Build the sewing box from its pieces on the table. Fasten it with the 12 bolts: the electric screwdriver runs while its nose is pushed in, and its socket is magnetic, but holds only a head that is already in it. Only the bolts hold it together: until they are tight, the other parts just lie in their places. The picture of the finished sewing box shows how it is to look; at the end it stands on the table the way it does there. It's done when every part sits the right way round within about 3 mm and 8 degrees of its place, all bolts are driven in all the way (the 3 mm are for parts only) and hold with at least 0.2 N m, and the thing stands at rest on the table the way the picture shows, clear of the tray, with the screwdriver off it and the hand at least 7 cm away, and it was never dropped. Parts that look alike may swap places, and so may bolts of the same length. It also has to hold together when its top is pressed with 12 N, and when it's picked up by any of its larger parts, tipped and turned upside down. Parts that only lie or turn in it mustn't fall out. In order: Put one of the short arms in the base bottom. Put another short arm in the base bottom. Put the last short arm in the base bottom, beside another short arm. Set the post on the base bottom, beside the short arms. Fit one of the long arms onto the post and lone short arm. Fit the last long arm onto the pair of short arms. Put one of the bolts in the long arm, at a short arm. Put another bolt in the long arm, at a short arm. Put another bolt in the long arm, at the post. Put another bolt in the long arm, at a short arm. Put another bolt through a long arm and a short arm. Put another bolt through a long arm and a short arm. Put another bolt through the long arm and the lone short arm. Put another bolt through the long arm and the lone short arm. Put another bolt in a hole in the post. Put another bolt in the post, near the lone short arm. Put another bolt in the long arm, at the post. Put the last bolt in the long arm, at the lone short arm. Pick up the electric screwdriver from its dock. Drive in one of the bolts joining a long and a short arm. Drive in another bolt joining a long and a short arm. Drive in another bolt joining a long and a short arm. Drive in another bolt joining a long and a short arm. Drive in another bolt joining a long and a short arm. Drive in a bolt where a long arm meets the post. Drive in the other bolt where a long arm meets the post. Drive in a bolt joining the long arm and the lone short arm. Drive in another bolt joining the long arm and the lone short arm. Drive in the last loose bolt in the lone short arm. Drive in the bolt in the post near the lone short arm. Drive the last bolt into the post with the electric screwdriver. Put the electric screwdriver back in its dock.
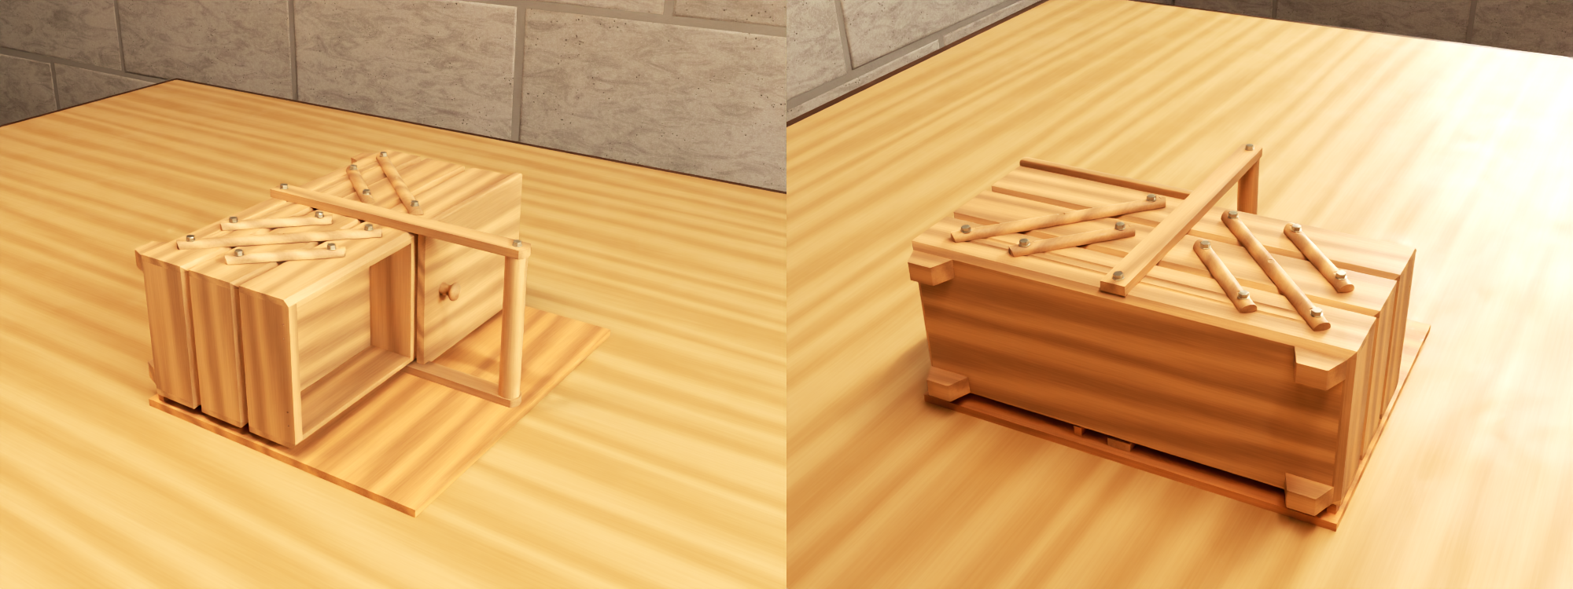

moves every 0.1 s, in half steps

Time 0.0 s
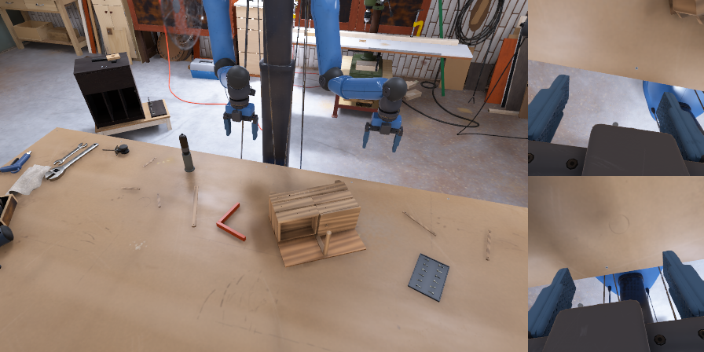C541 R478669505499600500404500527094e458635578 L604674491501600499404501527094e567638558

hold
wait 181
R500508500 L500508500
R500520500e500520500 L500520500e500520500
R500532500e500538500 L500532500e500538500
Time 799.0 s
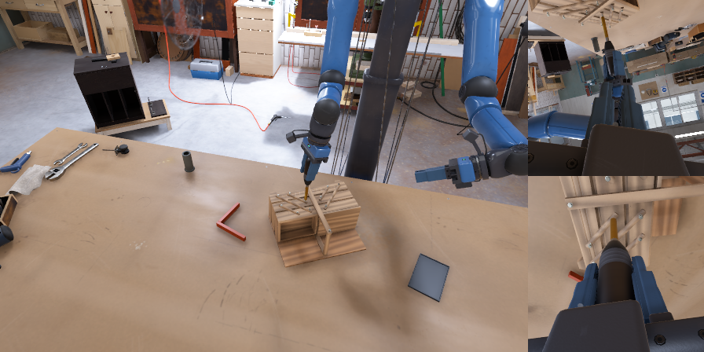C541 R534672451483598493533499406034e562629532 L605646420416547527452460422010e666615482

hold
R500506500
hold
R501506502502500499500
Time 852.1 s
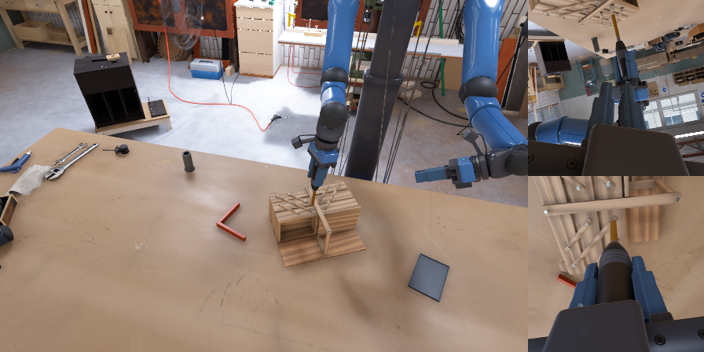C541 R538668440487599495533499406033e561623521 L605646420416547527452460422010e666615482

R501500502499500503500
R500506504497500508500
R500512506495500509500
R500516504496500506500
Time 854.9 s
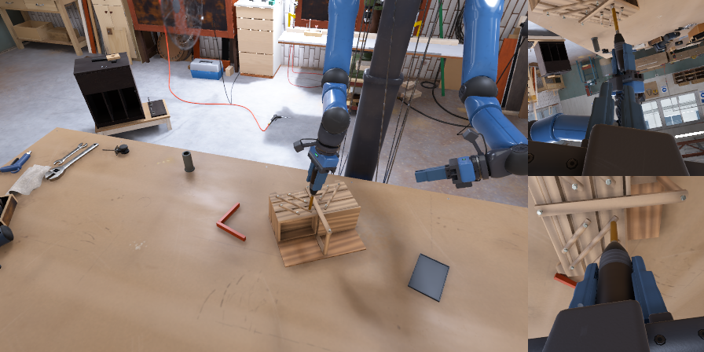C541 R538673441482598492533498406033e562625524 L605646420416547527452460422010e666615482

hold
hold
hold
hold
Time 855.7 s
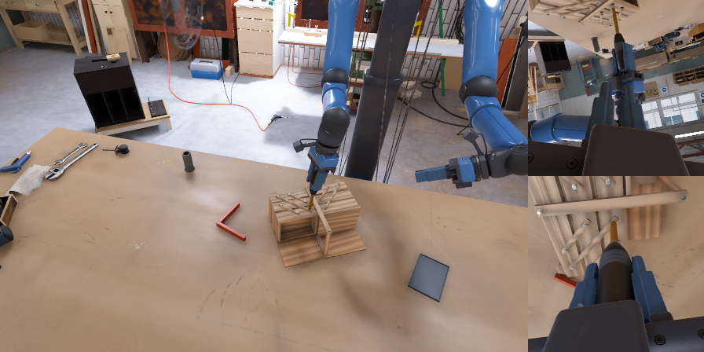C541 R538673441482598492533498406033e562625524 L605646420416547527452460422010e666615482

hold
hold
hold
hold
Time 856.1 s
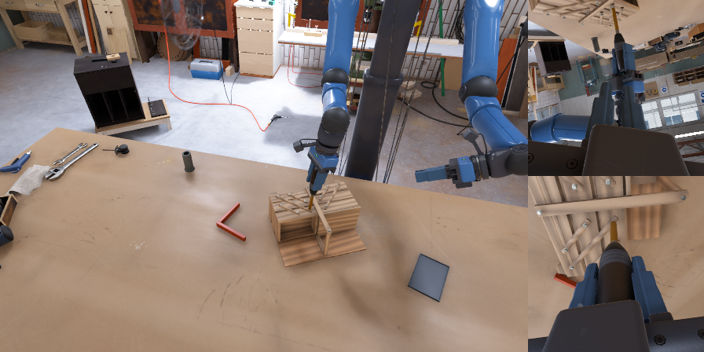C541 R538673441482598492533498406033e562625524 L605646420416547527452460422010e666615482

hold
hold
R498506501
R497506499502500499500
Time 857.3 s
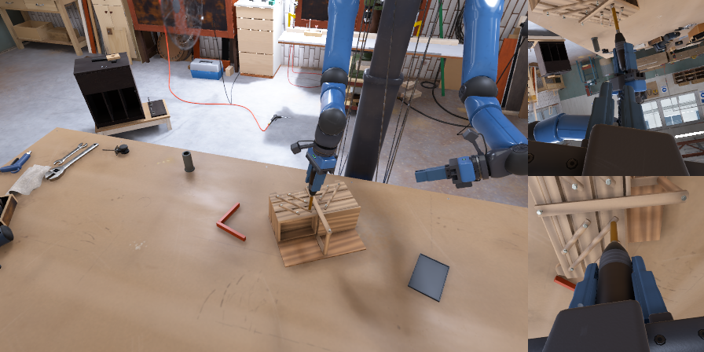C541 R537674440485599493533499406033e561624522 L605646420416547527452460422010e666615482

R498508501502500499500
R498508501501500497500
R497506499
R497506499502500499500
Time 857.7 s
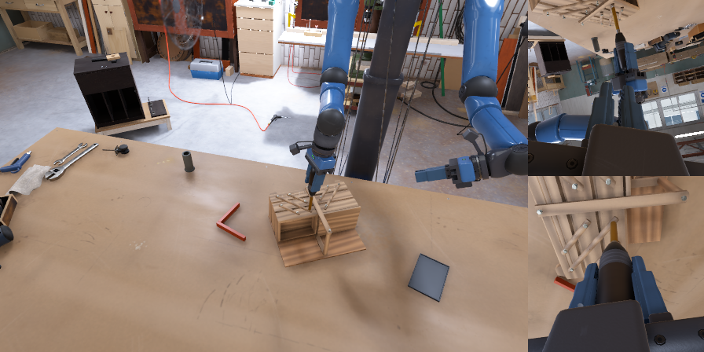C541 R537674440486599494533499406033e561623521 L605646420416547527452460422010e666615482

R497506499502500499500
hold
R498508501500500500500
hold
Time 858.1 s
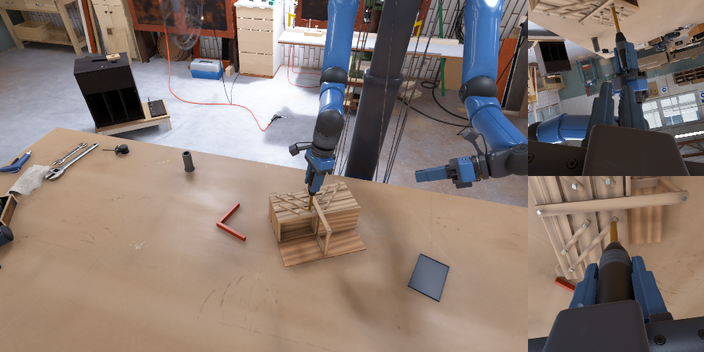C541 R536674440487599495533500406033e560622521 L605646420416547527452460422010e666615482

hold
hold
hold
R500508500
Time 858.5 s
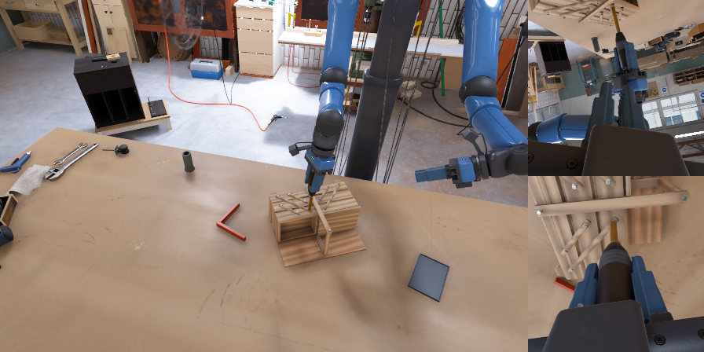C541 R536674440487599495533499406033e560622521 L605646420416547527452460422010e666615482

hold
hold
hold
R500508500
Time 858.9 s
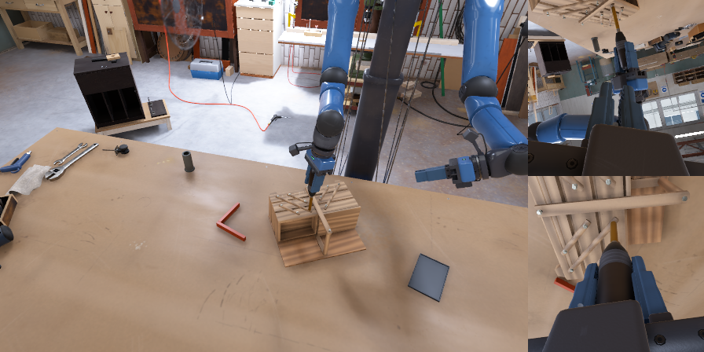C541 R537674440487599495533500406033e560622521 L605646420416547527452460422010e666615482

hold
hold
hold
hold
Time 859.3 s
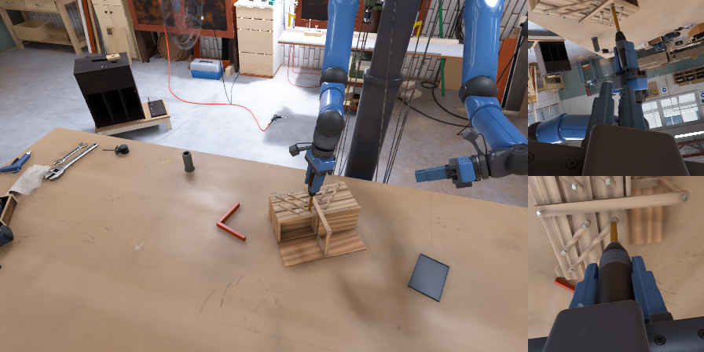C541 R537675440487599495533500406033e560622521 L605646420416547527452460422010e666615482

hold
hold
hold
hold
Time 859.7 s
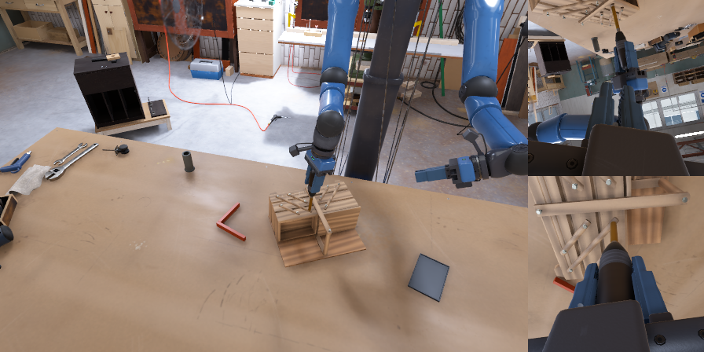C541 R537675440487599495534500406033e560622521 L605646420416547527452460422010e666615482

hold
hold
hold
hold
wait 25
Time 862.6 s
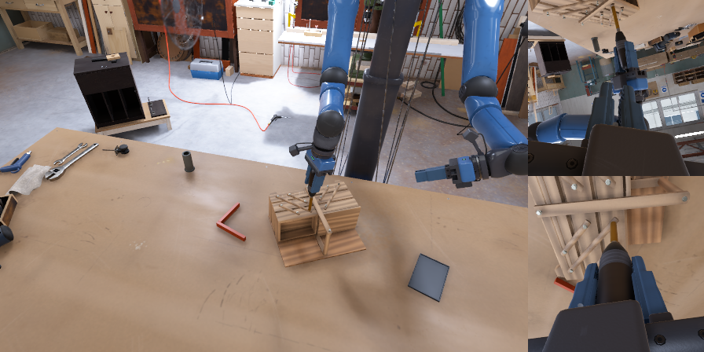C541 R537675440487599495533500406033e560622521 L605646420416547527452460422010e666615482

hold
hold
hold
hold
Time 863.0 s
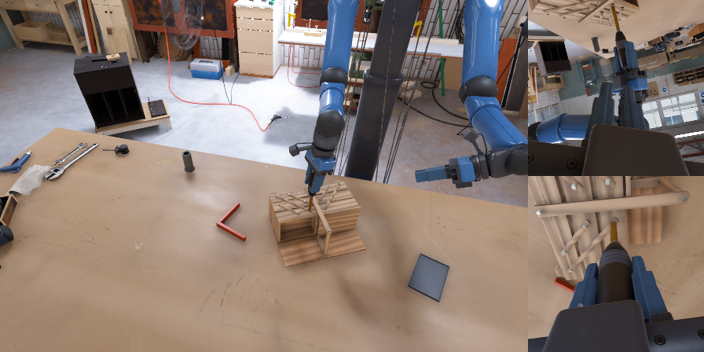C541 R537675440487599495533500406033e560622521 L605646420416547527452460422010e666615482

hold
hold
hold
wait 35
R501500502
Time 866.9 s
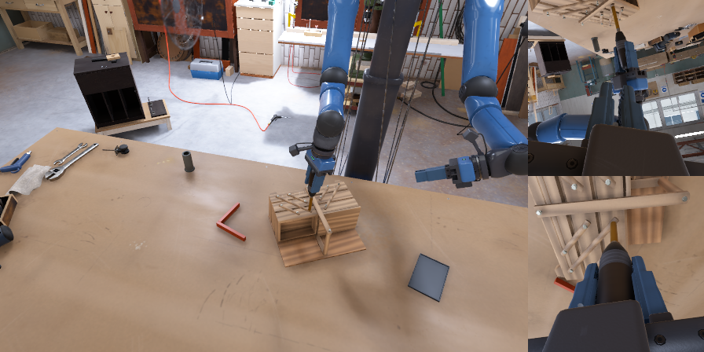C541 R537674440487599495533500406033e560622521 L605646420416547527452460422010e666615482

R501488502
R510480503
R528472506502500499500
R548476513
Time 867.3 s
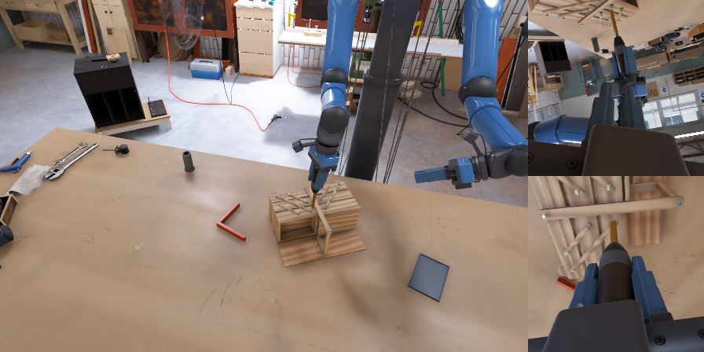C541 R540671441487599495533500406033e562623521 L605646419416547527452460422010e666615482

R565482517501500497500
R563486518
R546490512
R526494507
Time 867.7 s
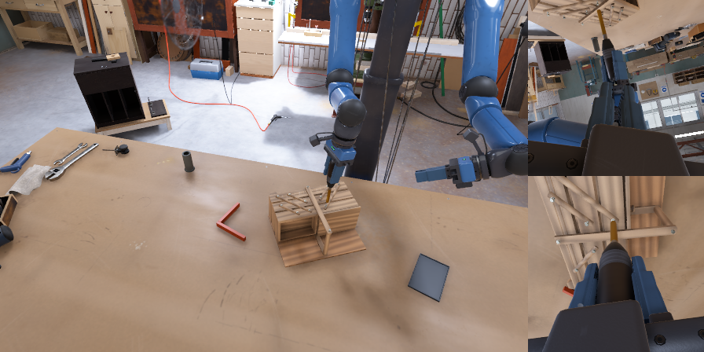C541 R552668444488599496533500406033e566625524 L605646420416547527452460422010e666615482

hold
hold
R500498500
hold
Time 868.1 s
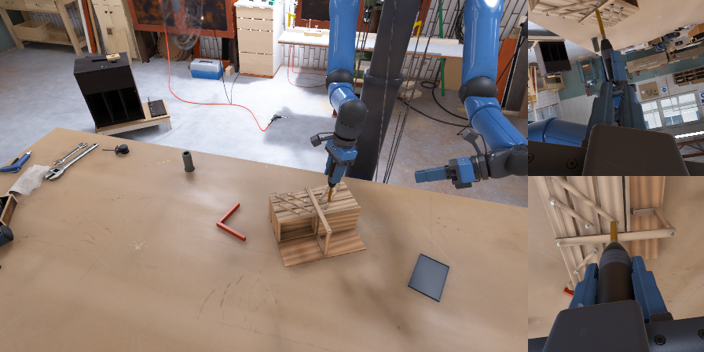C541 R553668444488599496533500406033e567626525 L605646420416547527452460422010e666615482

hold
hold
hold
hold
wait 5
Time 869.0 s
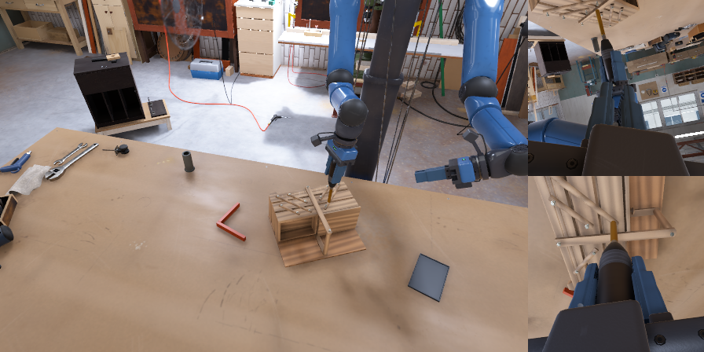C541 R553668444488599496533500406033e567625525 L605646420416547527452460422010e666615482

hold
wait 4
R501498502
R498504505496500501500
R495510509491500504500
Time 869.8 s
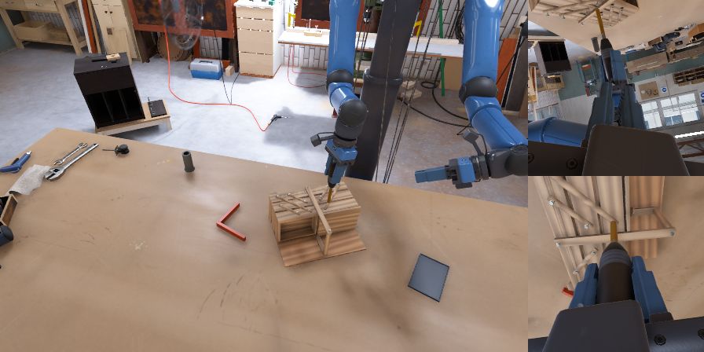C541 R552669444487599494533498406033e567626526 L605646420416547527452460422010e666615482

R493512509491500504500
R496512506494500502500
R500508504
R500504500
